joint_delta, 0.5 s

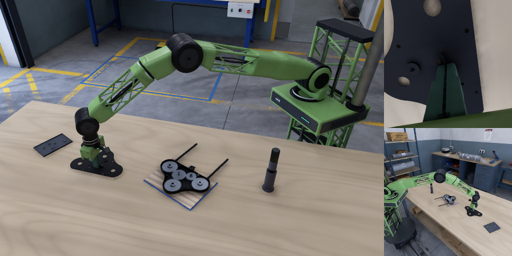R joints 4 69 56 0 55 37, 1123 -80 0, 1 0 -100, 66 75 0, 1. Torso joints 640. Base. Camera 1170 986 923, -35 -73 -59, -91 42 0

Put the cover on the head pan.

R500474501499525501499 B500500500
